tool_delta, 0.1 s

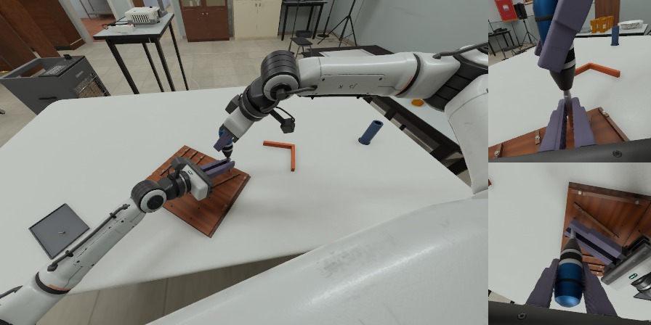R -64 336 362, -48 83 27, -48 1 -88, 37. L -52 431 358, 66 34 67, 71 1 -71, 10. Base. Head -20 50. Camera 495, 0 77 64, 100 0 0

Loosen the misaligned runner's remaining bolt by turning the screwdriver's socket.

R500498500510501516490 L500499500500500499490 B500500500
